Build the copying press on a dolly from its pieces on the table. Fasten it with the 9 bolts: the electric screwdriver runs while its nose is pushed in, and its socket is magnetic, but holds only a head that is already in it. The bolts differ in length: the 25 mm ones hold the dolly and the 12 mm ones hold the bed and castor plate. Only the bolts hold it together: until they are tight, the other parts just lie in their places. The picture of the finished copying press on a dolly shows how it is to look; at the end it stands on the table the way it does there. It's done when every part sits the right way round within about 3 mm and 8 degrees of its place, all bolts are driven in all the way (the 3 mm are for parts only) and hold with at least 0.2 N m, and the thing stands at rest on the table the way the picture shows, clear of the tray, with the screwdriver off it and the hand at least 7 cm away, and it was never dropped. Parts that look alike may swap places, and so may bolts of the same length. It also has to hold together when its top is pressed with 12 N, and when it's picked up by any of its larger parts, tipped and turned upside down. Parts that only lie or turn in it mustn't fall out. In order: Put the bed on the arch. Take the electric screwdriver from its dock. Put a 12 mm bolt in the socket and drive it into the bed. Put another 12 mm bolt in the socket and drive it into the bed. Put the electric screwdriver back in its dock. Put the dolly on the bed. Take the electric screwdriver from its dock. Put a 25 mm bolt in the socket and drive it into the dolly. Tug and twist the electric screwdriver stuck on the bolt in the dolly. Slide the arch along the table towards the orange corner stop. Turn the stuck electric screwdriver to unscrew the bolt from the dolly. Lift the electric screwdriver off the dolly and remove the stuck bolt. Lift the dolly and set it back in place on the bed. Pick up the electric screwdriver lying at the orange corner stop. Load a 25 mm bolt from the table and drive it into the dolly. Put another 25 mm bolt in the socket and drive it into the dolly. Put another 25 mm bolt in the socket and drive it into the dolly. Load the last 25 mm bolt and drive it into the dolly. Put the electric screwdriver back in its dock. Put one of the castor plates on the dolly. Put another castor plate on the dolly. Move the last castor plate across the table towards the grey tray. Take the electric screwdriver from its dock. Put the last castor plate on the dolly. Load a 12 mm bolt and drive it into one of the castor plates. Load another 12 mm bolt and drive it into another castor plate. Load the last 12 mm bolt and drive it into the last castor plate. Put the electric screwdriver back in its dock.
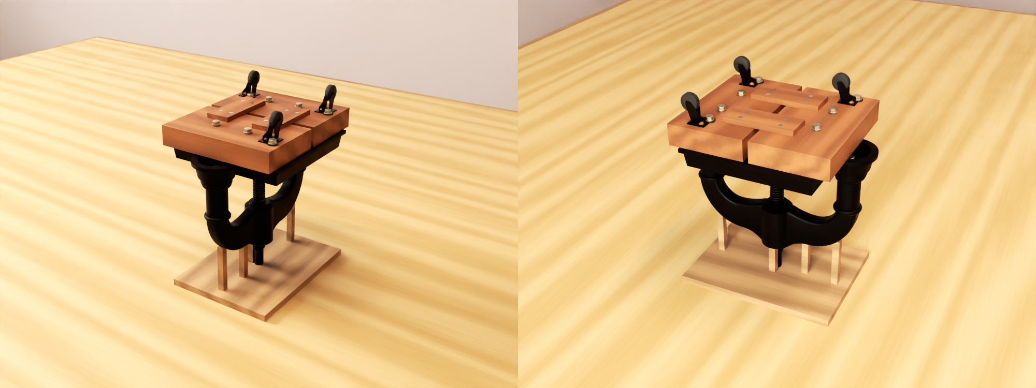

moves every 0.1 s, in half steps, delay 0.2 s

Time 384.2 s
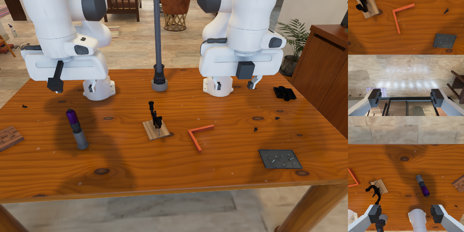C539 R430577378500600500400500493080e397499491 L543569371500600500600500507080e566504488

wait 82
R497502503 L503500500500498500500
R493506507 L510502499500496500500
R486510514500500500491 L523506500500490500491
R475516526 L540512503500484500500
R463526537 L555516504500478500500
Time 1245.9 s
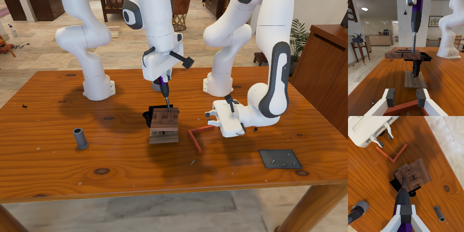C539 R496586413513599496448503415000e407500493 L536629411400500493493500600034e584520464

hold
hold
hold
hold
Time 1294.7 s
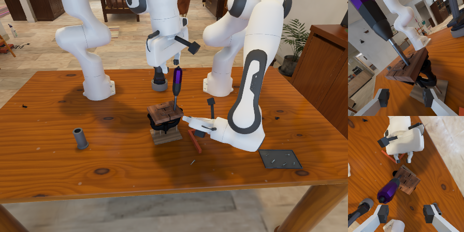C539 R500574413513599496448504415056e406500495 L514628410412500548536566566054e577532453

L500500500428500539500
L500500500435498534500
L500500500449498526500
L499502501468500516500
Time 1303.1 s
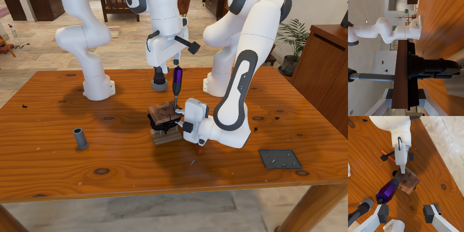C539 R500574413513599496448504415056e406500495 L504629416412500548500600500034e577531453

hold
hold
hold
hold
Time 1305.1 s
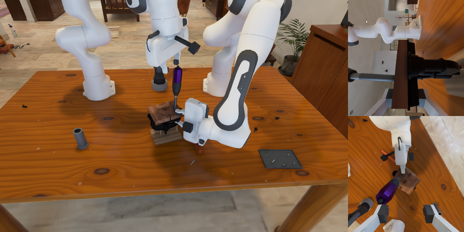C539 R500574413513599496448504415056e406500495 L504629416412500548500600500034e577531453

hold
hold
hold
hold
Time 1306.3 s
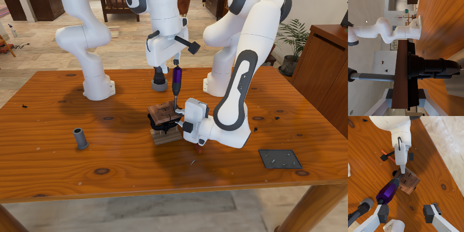C539 R500574413513599496448504415056e406500495 L504629416412500548500600500034e577531453

hold
hold
hold
hold
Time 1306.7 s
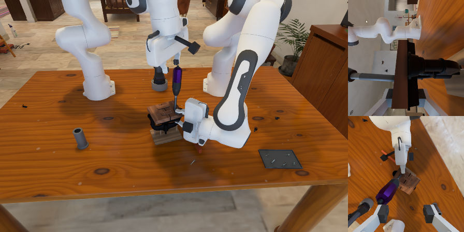C539 R500574413513599496448504415056e406500495 L504629416412500548500600500034e577531453

hold
hold
hold
hold
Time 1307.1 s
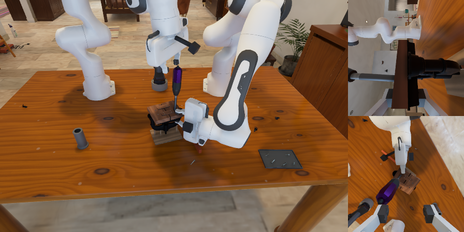C539 R500574413513599496448504415056e406500495 L504629416412500548500600500034e577531453

hold
hold
hold
hold
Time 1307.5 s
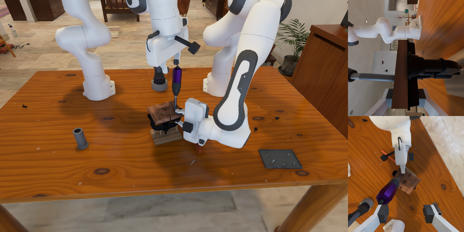C539 R500574413513599496448504415056e406500495 L504629416412500548500600500034e577531453

hold
hold
hold
hold
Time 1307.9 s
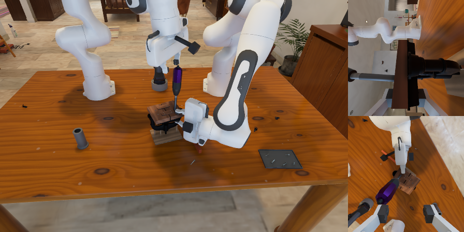C539 R500574413513599496448504415056e406500495 L504629416412500548500600500034e577531453

hold
hold
hold
hold
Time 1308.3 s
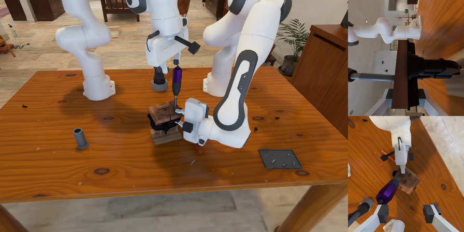C539 R500574413513599496448504415056e406500495 L504629416412500548500600500034e577531453

hold
hold
hold
hold
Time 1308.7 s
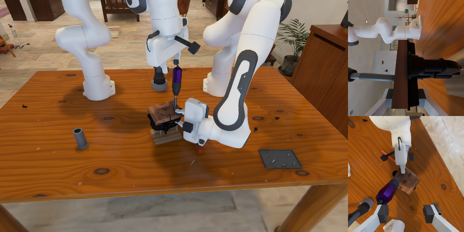C539 R500574413513599496448504415056e406500495 L504629416412500548500600500034e577531453

hold
hold
hold
hold
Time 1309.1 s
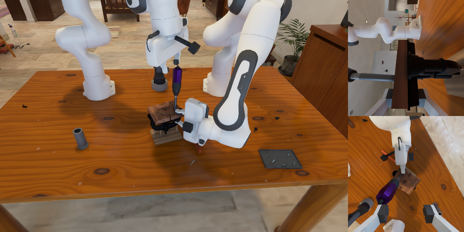C539 R500574413513599496448504415056e406500495 L504629416412500548500600500034e577531453

hold
hold
hold
hold
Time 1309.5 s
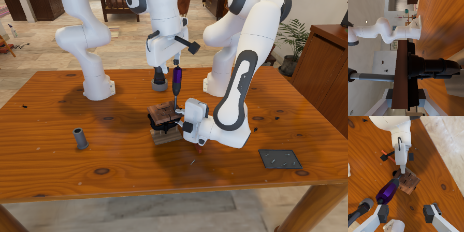C539 R500574413513599496448504415056e406500495 L504629416412500548500600500034e577531453

hold
hold
R500500500500502500504
R499500501500506500500
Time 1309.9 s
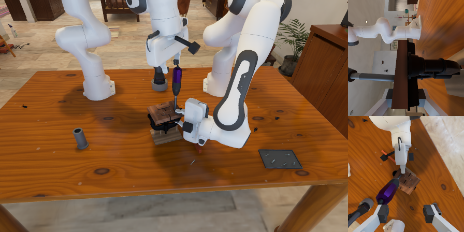C539 R500574413513599496448504415056e406500495 L504629416412500548500600500034e577531453

R500500503500514500500
R503502506501522501500
R504502507501528501500
R504502507500534500500
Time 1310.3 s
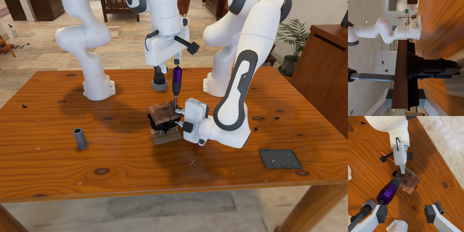C539 R500574413512599495441504419060e406500495 L504629416412500548500600500034e577531453

R504502507500536500500
R506502508501536501500
R504502507501536501500
R504500507501536501500
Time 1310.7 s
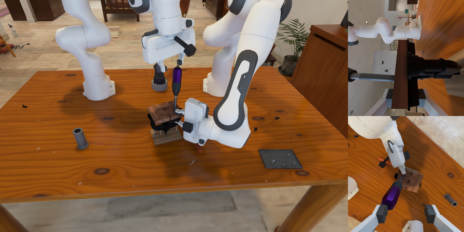C539 R500575415510599493423504437060e406500496 L504629416412500548500600500034e577531453

R504500507501536501500
R506500508500536500500
R506502508500536500500
R504502510501536501500
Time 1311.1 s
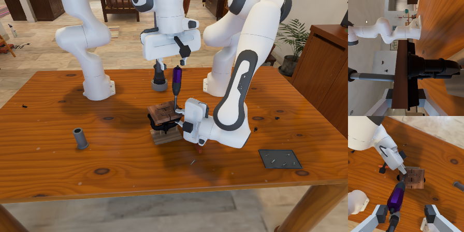C539 R502575417507599491407503465060e407500496 L504629416412500548500600500034e577531453

R503502508503536500500
R504502507503536500500
R504502507501538501500
R506502508501538501500
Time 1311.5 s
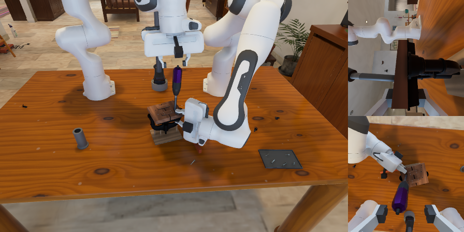C539 R502575418505599491401503489060e407500496 L504629416412500548500600500034e577531453

R504500507500536500500
R504502507500536500500
R504502507501536501500
R504502507501536501500
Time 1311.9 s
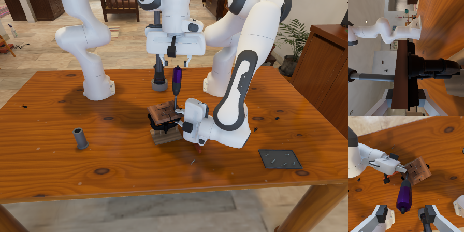C539 R504576420501600490402503521060e408500495 L504629416412500548500600500034e577531453

R506500508501536501500
R507500510501536501500
R507502510501536501500
R506502508500536500500
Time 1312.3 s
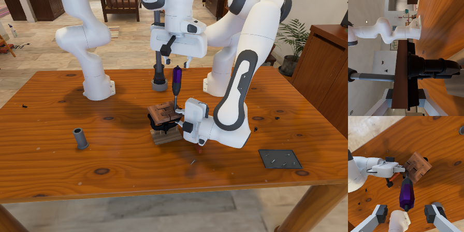C539 R505576422497600492412501548060e409501494 L504629416412500548500600500034e577531453

R503502508500534500500
R503500506501530501500
R503500506503524500500
R503500503501516499500
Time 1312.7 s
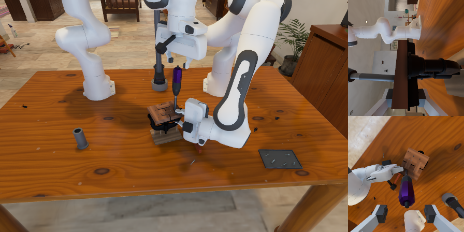C539 R506576423494600493428501569060e410501493 L504629416412500548500600500034e577531453

R500500500500508500500
hold
R500500500
hold
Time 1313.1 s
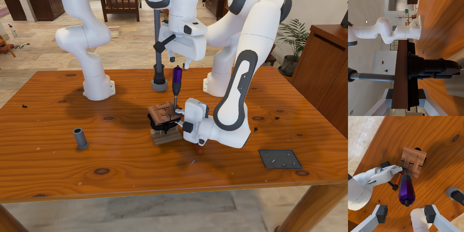C539 R506576424494600494433501575060e410501493 L504629416412500548500600500034e577531453

hold
hold
hold
hold
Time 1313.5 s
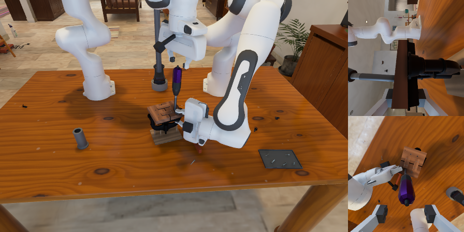C539 R506576424494600494433501574060e410501493 L504629416412500548500600500034e577531453

hold
hold
hold
hold
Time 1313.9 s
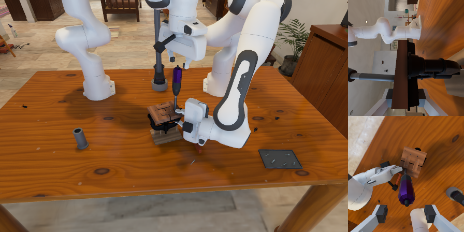C539 R506576424494600494433501574060e410501493 L504629416412500548500600500034e577531453

hold
hold
hold
hold
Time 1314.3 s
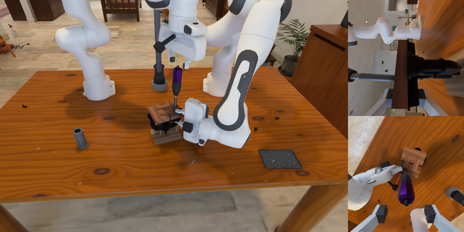C539 R506576424494600494433501574060e410501493 L504629416412500548500600500034e577531453

hold
hold
hold
hold
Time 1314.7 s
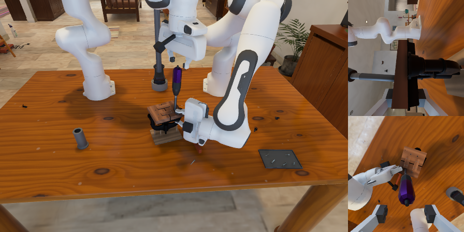C539 R506576424494600494433501574060e410501493 L504629416412500548500600500034e577531453

hold
hold
hold
hold
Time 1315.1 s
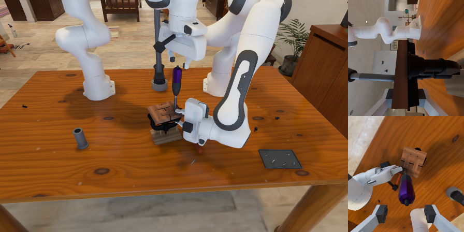C539 R506576424494600494433501574060e410501493 L504629416412500548500600500034e577531453

hold
hold
hold
hold
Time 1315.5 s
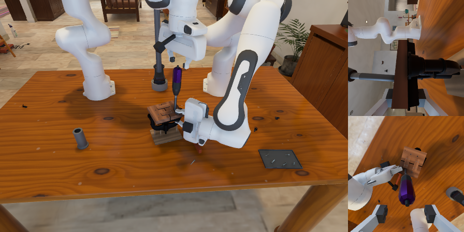C539 R506576424494600494433501574060e410501493 L504629416412500548500600500034e577531453

hold
hold
hold
hold
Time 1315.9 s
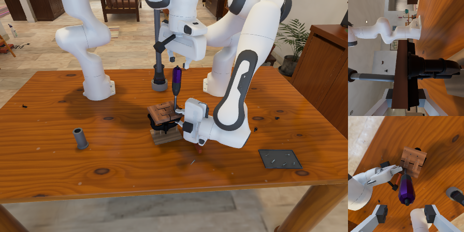C539 R506576424494600494433501574060e410501493 L504629416412500548500600500034e577531453

hold
hold
hold
hold
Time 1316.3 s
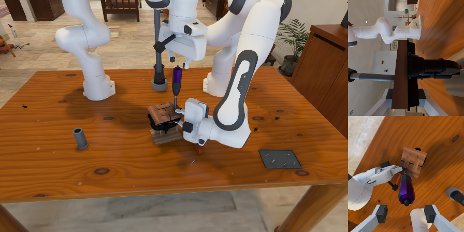C539 R506576424494600494433501574060e410501493 L504629416412500548500600500034e577531453

hold
hold
hold
hold
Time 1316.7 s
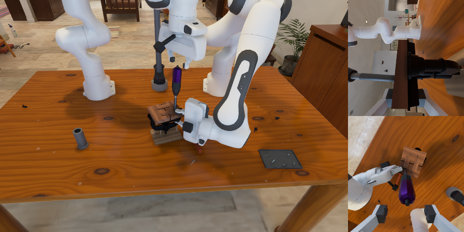C539 R506576424494600494433501574060e410501493 L504629416412500548500600500034e577531453

hold
hold
hold
hold
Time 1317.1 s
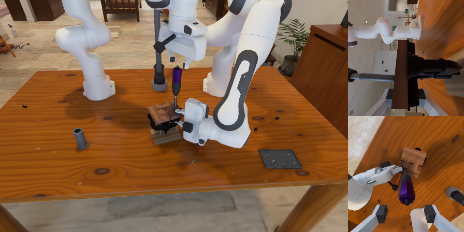C539 R506576424494600494433501574060e410501493 L504629416412500548500600500034e577531453

hold
hold
hold
hold
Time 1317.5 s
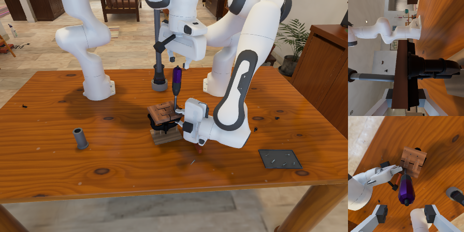C539 R506576424494600494433501574060e410501493 L504629416412500548500600500034e577531453

hold
hold
hold
hold
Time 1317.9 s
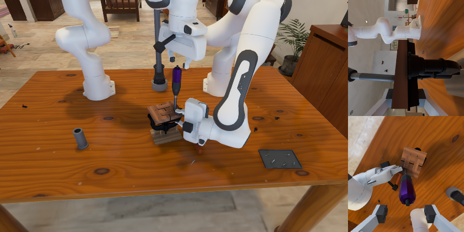C539 R506576424494600494433501574060e410501493 L504629416412500548500600500034e577531453

hold
hold
hold
hold
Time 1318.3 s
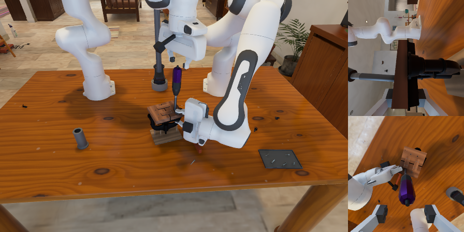C539 R506576424494600494433501574060e410501493 L504629416412500548500600500034e577531453

hold
hold
hold
hold
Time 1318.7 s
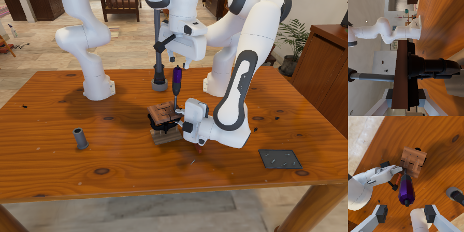C539 R506576424494600494433501574060e410501493 L504629416412500548500600500034e577531453

hold
hold
hold
hold
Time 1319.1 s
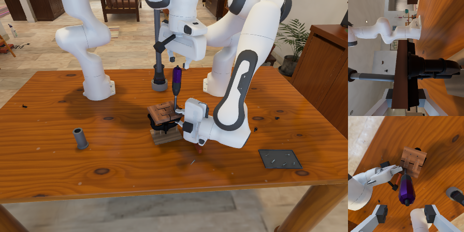C539 R506576424494600494433501574060e410501493 L504629416412500548500600500034e577531453

hold
hold
hold
hold
